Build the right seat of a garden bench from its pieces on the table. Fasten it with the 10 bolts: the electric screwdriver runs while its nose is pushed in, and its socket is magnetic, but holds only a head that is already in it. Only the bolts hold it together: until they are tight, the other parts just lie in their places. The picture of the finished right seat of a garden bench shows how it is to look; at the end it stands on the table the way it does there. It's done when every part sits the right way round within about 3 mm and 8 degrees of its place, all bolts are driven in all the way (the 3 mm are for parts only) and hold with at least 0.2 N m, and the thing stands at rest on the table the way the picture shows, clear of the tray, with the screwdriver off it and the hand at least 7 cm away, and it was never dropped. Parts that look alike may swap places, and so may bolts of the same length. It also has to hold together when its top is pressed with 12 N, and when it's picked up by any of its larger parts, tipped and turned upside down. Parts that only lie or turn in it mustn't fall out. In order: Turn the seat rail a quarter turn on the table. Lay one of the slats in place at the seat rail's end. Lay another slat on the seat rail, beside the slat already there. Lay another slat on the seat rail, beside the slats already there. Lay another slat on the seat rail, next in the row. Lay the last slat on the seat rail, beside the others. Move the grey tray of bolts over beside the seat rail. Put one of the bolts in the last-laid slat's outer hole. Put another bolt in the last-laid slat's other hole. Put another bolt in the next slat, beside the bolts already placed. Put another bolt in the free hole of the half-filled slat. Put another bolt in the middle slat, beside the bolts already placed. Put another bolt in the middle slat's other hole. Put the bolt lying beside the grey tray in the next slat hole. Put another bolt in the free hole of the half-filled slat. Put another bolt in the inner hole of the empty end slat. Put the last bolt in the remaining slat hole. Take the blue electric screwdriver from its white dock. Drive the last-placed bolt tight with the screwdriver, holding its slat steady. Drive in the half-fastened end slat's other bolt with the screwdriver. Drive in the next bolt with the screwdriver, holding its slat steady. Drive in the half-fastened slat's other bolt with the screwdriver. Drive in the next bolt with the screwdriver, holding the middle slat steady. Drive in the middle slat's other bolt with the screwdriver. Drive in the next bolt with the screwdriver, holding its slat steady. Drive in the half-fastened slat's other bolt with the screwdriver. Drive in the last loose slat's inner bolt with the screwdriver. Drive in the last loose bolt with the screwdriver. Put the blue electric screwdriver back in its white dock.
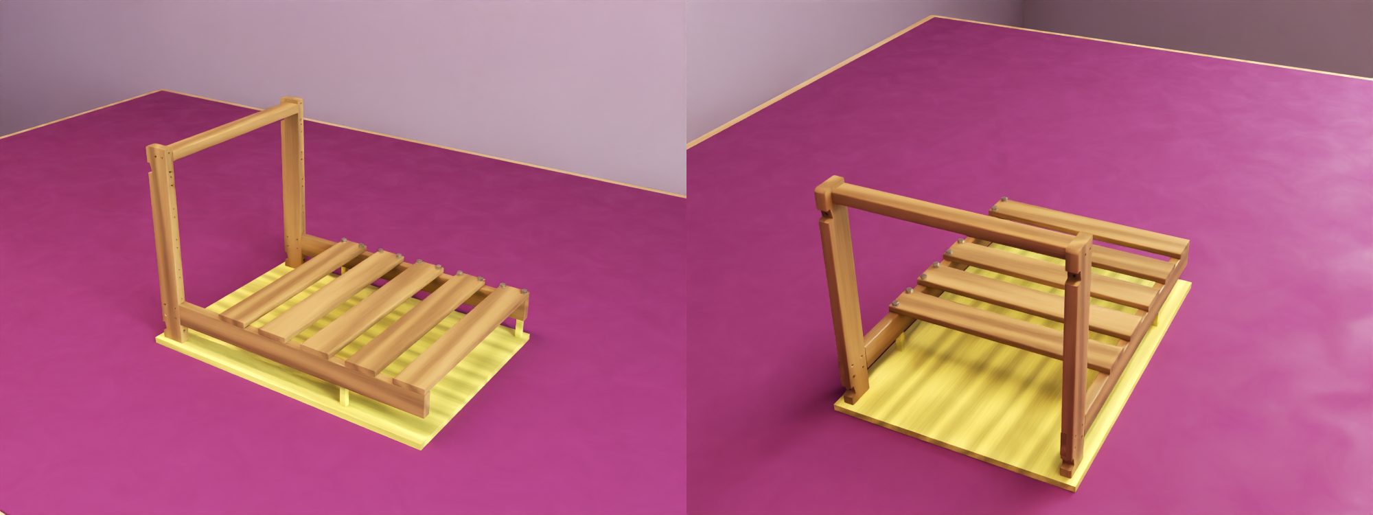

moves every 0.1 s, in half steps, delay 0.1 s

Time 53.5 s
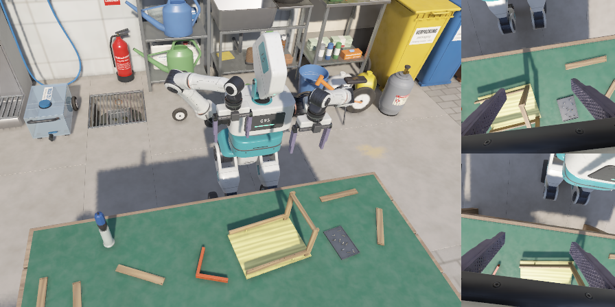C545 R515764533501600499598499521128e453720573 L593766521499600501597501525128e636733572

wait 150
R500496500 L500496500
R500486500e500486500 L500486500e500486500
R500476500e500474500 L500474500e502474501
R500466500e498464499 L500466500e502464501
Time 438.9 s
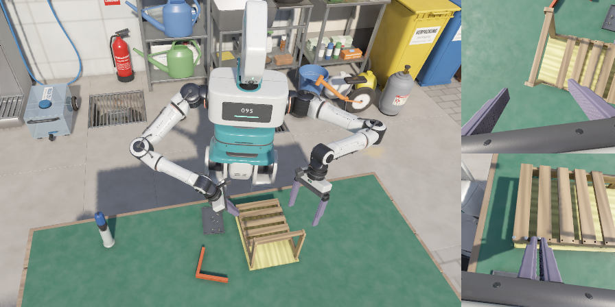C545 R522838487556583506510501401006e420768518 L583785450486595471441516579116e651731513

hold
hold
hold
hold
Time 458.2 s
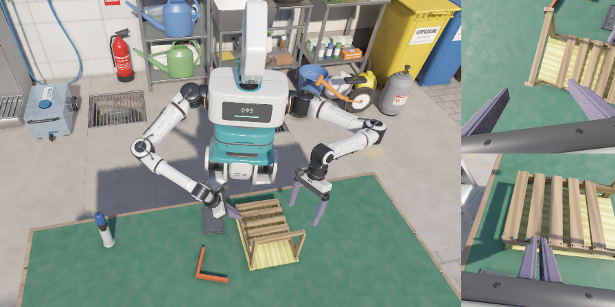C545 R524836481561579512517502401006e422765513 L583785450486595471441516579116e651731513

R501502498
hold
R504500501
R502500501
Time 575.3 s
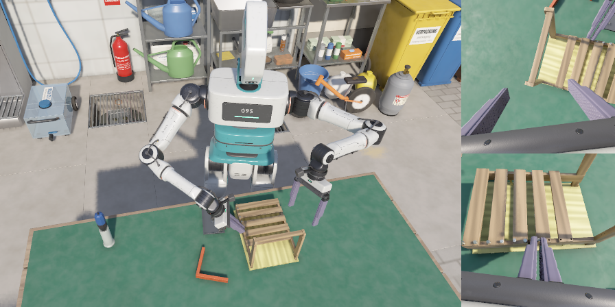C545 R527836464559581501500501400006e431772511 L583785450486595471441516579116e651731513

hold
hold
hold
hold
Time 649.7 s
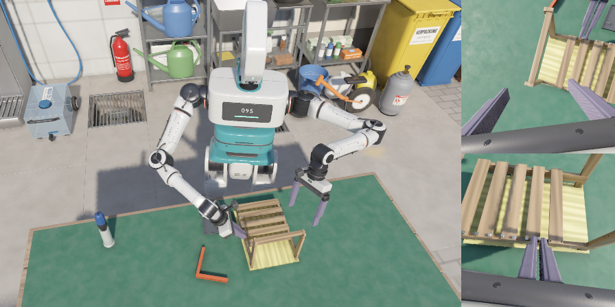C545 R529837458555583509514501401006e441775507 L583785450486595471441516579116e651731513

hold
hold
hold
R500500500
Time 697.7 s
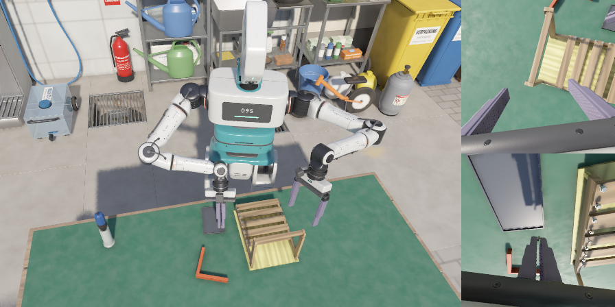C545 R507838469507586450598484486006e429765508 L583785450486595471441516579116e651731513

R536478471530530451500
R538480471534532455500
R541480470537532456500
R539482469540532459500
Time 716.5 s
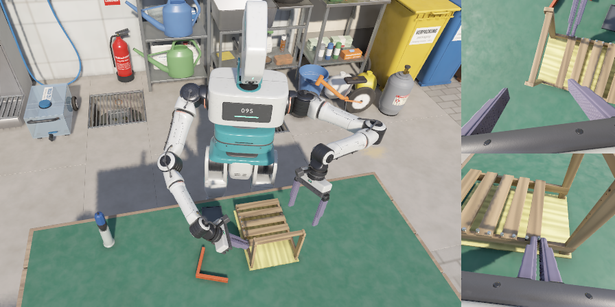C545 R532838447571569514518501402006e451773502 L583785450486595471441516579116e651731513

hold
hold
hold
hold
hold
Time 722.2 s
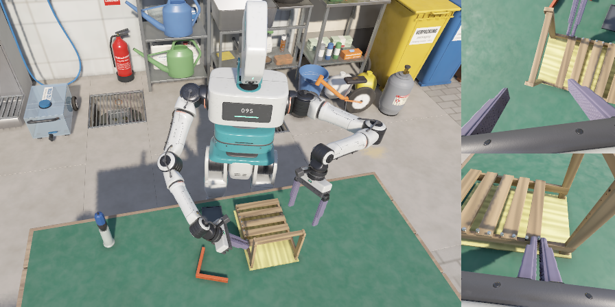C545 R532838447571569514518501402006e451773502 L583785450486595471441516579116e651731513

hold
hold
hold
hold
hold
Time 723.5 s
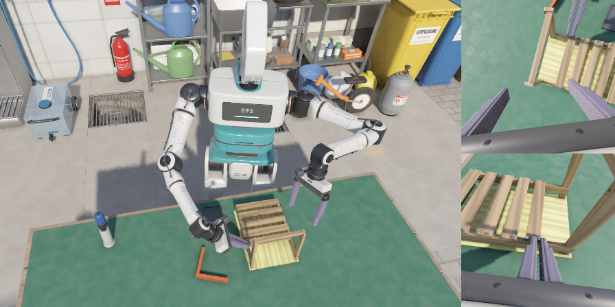C545 R532838447571569514518501402006e451773502 L583785450486595471441516579116e651731513

hold
hold
hold
hold
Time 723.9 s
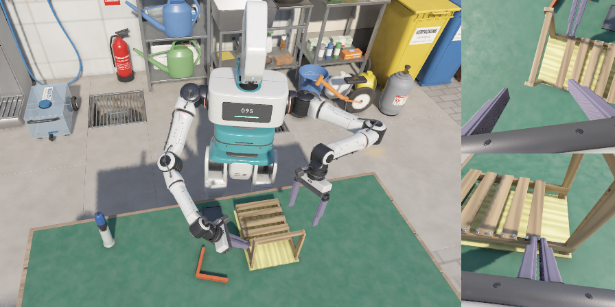C545 R532838447571569514518501402006e451773502 L583785450486595471441516579116e651731513

hold
hold
hold
hold
hold
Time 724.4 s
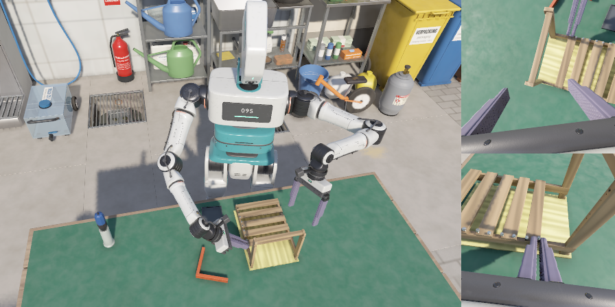C545 R532838447571569514518501402006e451773502 L583785450486595471441516579116e651731513

hold
hold
hold
hold
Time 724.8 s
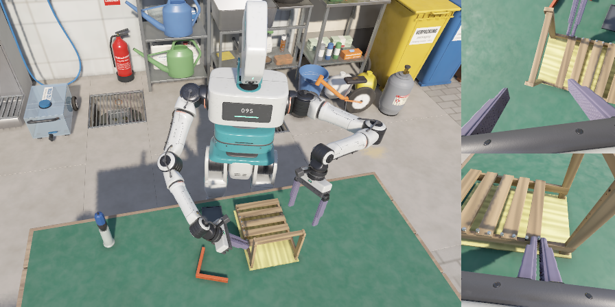C545 R532838447571569514518501402006e451773502 L583785450486595471441516579116e651731513

hold
R500500500502500501515 L500500500500500500460
R500500500502500501505 L500500500500500500460
L500500500500500500460
hold
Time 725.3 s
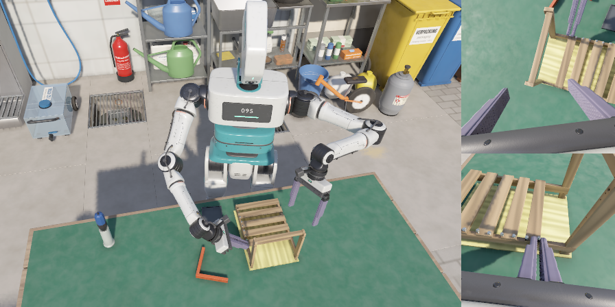C545 R531838447571569514518502402006e451773502 L583785450486595471441516579116e651731513

L500500500500500500460
L500500500500500500460
L500500500500500500460
L500500500500500500460
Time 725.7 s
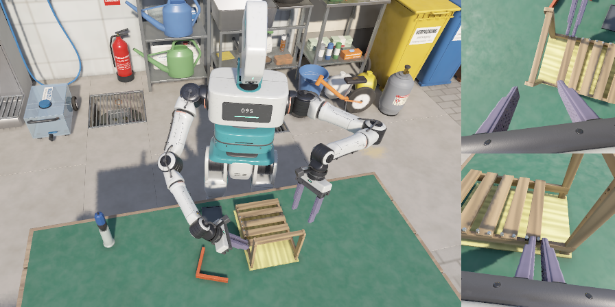C545 R531838447571569514518502402011e451773502 L583785450486595471441516579076e651731513

L500500500500500500460
L500500500500500500460
L500500500500500500460
hold
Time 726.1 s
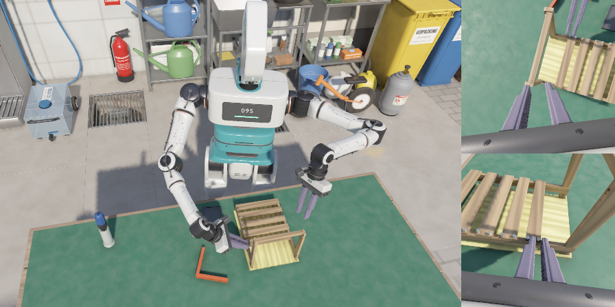C545 R532838447571569514518502402011e451773502 L583785450486595471441516579021e651731513

hold
hold
hold
L498502499
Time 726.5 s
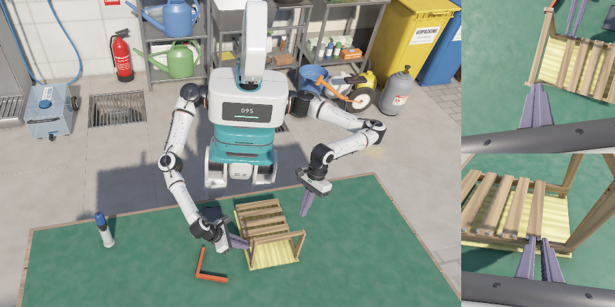C545 R532838447571569514518502402011e451773502 L583785450486595471441516579000e651731513

L496504499499502502500
R500498500 L491510501500504506500
R500492500 L486518503498506510500
R497484501 L480526503498506512500
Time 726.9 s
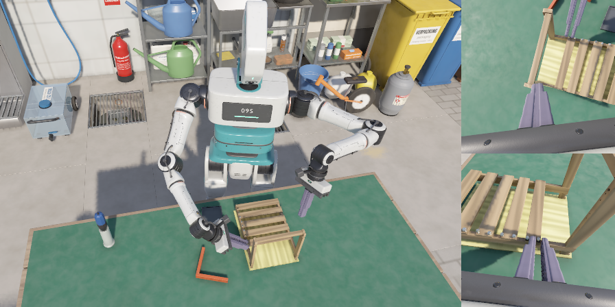C545 R532838447571569514518502402011e451773502 L582786450484594471442515580000e652732514

R492476504504504501500 L477532504499508515500
R476468502509510505500 L476536506499510515500
R460462500516518510500 L476536508496510516500
R439462499526528516500 L474536508496510516500
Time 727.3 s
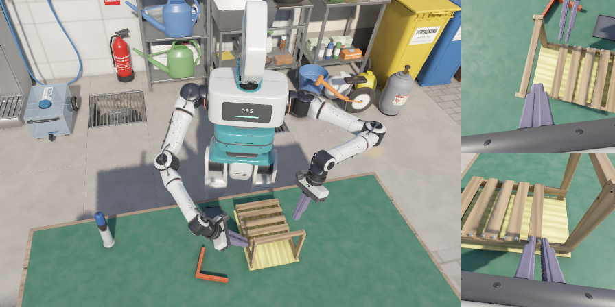C545 R529833447570570514515505401011e446771502 L577793451472592471446510583000e654736516

R420468503534538519540 L475536506498510516500
R407470504537544522540 L475536506498508516500
R399474508539548523540 L475534506496508516500
R397472507537550522540 L476534506496510516500
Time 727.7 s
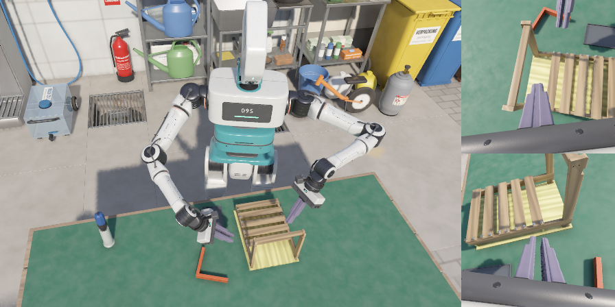C545 R512825448563577512485528405012e433764505 L571801452459587472451505587000e655740520

R397472507535552521530 L476536506496510516500
R401472509534552523500 L475538506496508516500
R403472509532552522500 L475538506496508516500
R404472506530554522500 L476538506496508516500
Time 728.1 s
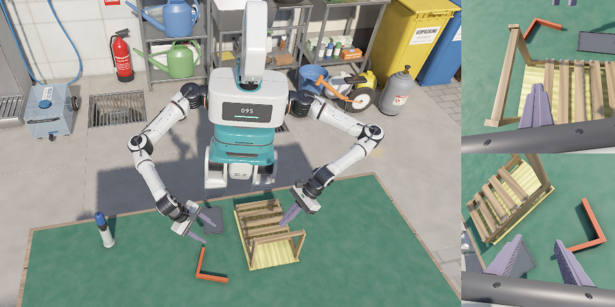C545 R489819451554584510444544430064e420756510 L565810454447581473457502590000e656745522

R405470504530556522500 L476538506496508516500
R406468502529556521500 L475540506496508516500
R406468502527556520500 L476540506497508514500
R403470503524558522500 L482542504498506510500e493518495
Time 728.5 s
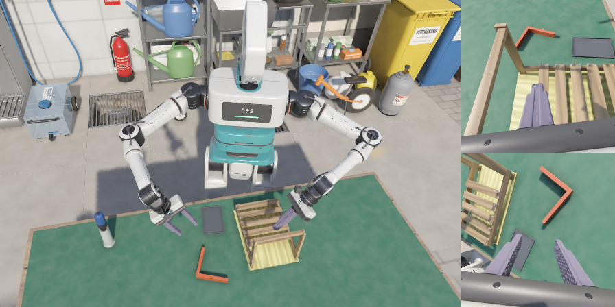C545 R468811452544590509415544471064e412748516 L560818455436573475463499593000e655750522

R397474507522560521500 L489544502497504508500
R399476510520560520500 L496544501
R405474510518560519500e478470524 L500540500
R408472507517560519500 L501528498
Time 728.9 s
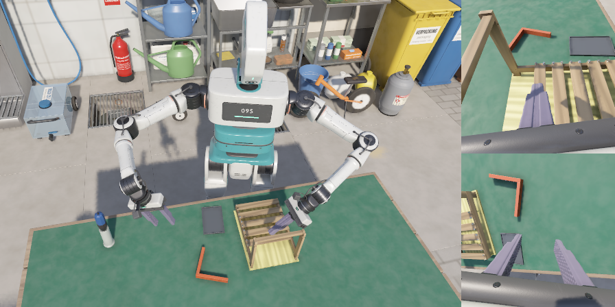C545 R446805454533594507407531520064e407742521 L557828455431568476466499594000e653755521

R406472506515562518500 L503518499500500500500
R404474507512562519500 L503510499
R401474509510562519500
R400474506508562518500
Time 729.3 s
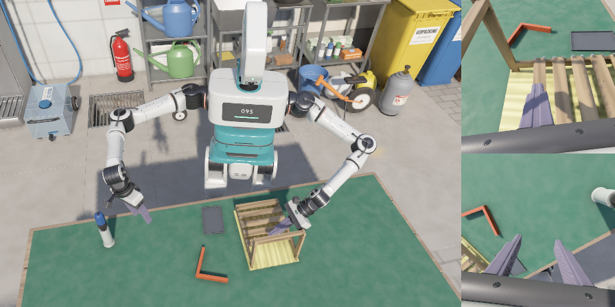C545 R426798456522597504425514565064e403737526 L557833455431568476466499594000e653758521

R400472506508562518500
R406470506506562517500
R408470507502562518500 L500500500
R417478506501556515500
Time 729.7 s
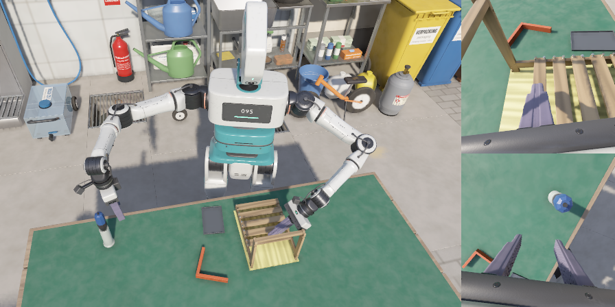C545 R405792457511599502463502593064e401734529 L557833455431568476466499594000e653758521

R428492504502548513500
R448506502501534509500
R470514500500520506500
R483516500499510504500
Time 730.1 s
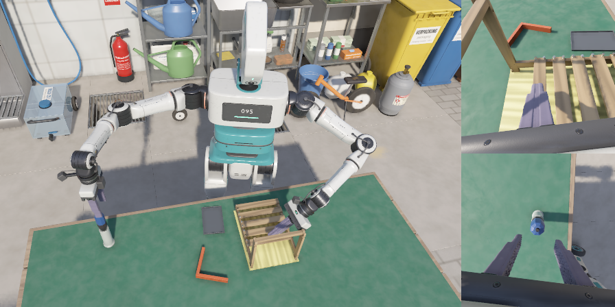C545 R389790457502600500500500600064e401732530 L557833455431568476466499594000e653758521

R494514498499502502500
R501508498
hold
hold
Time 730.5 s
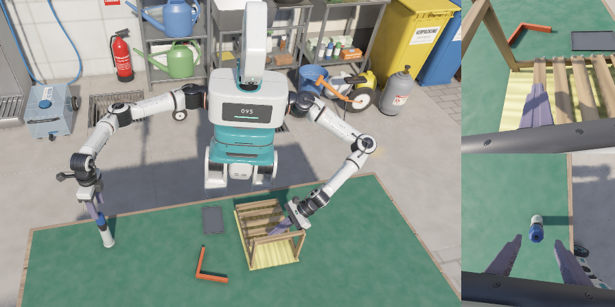C545 R387793457500600500504500600064e401733530 L557833455431568476466499594000e653758521

hold
R500500500
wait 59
R498502499500498500500
R498504499500496500500
R498514499500492500500
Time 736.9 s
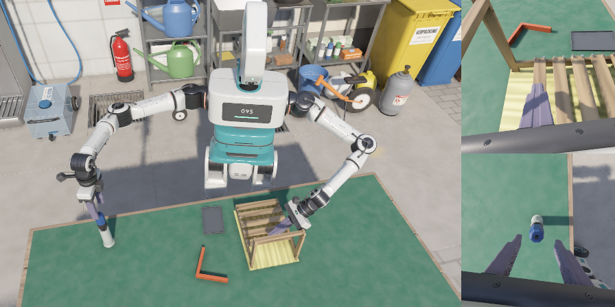C545 R387793457500600500503500600064e401733530 L557833455431568476466499594000e653758521

R497524497500490500500
R495538496500490500500
R496550494500490500500
R497558497500494500500e503512497
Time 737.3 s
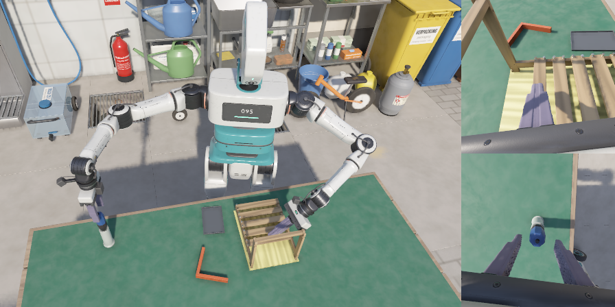C545 R387798456500600500496500600064e401735529 L557833455431568476466499594000e653758521

R499560502
R499554504
R499546502
R500534500
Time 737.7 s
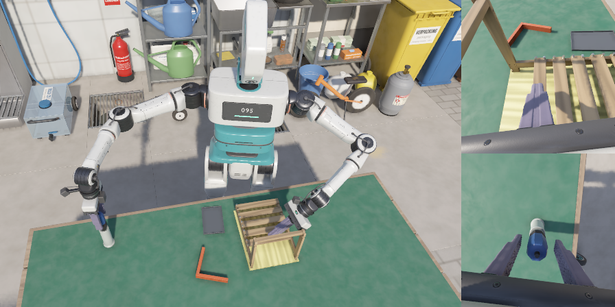C545 R386811456500600500493500600064e402739529 L557833455431568476466499594000e652757521

R498524499
R498514499
R498508499
R500504500
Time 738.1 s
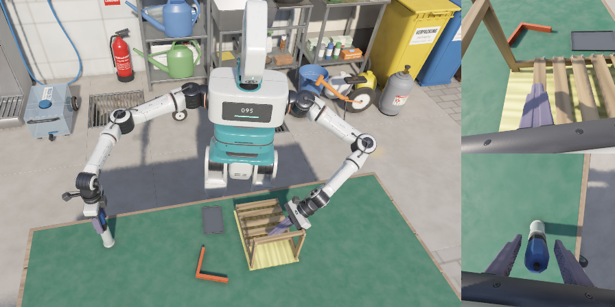C545 R386817456500600500493500600064e402741528 L557833455431568476466499594000e652757521

hold
hold
R500500500500500500460
R500500500500500500460
R500500500500500500460
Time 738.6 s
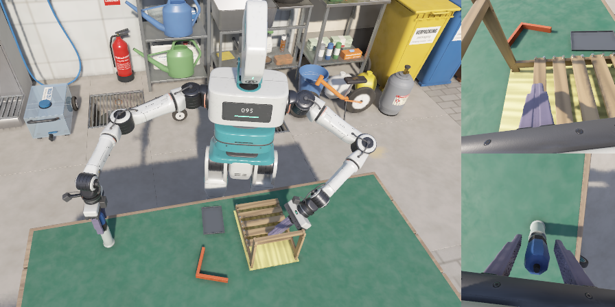C545 R386817456500600500493500600064e402741528 L557833455431568476466499594000e652757521

R500500500500500500460
R500500500500500500461
hold
hold
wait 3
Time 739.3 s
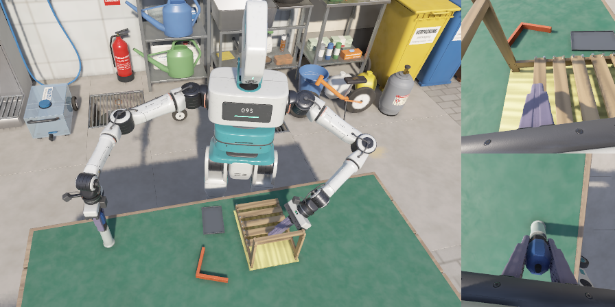C545 R386817456500600500493500600034e402741528 L557833455431568476466499594000e652757521

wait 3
R499498502
R501494503
R501482503
R499468502
R501448498
R501434496
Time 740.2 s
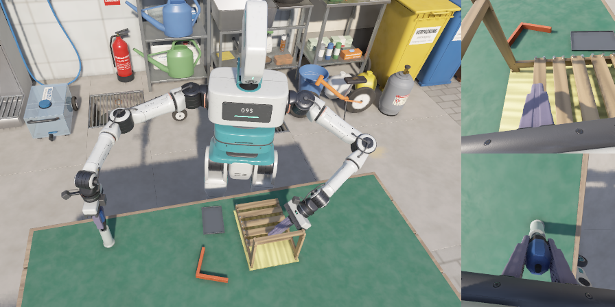C545 R386813457500600500493500600034e402740529 L557833455431568476466499594000e652757521

R501426498
R500420500
R504420499500498500500
R510424495500496500500
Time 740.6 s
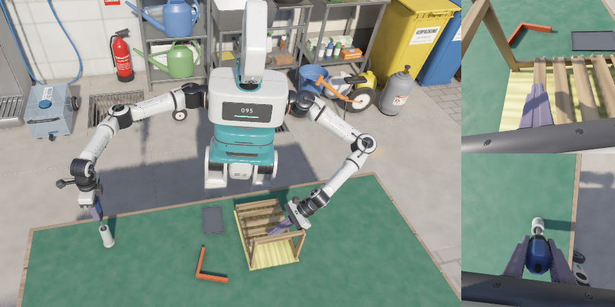C545 R386796456500600500493500600034e401735529 L557833455431568476466499594000e652757521

R524438494500492500500
R541454498500486500500
R566472501500478500500
R587488500500472500500
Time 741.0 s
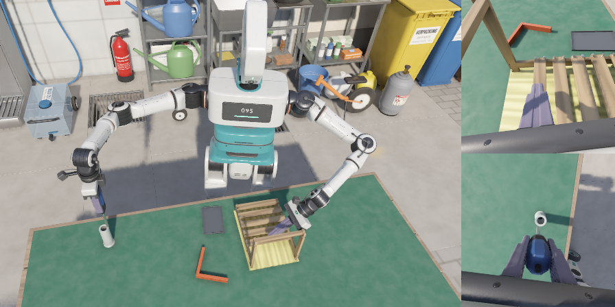C545 R393784456500600500485500599034e402731528 L557833455431568476466499594000e652757521

R601500498503468499500
R606502496501466498500e507496488
R602504495501466498500
R598504495501466498500
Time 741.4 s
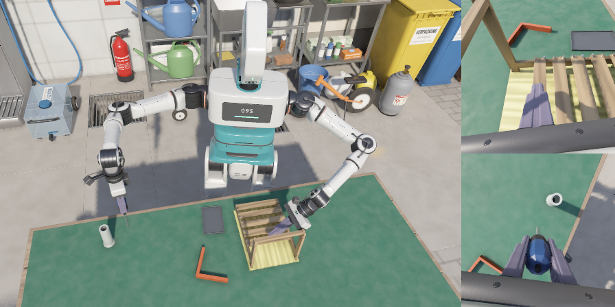C545 R415784455500600500460500592034e402730528 L557833455431568476466499594000e652757521

R597504497501466498500
R599504498501466498500
R597502497500466500500
R595500496500464500500
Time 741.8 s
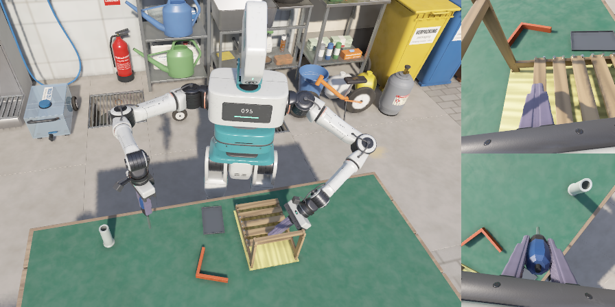C545 R436786455500600501438499578034e405731522 L557833455431568476466499594000e652757521

R598500495501464498500
R603502493501466498500
R605504491498466499500
R603504491498466499500e546494455
